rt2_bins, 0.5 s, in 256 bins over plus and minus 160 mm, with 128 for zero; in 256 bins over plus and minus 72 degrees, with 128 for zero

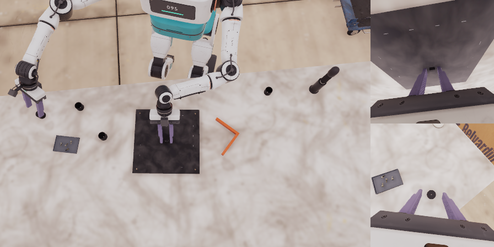R 678 -536 80, 39 -18 -90, -40 -91 1, 67. L 668 89 29, 55 13 -83, -22 97 0, 34. Base. Camera 927 249 1375, -26 -7 -96, -23 97 -1

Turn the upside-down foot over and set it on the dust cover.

0 130 127 120 129 128 126 131 128 128 128 128 128 128 187 128 128 128
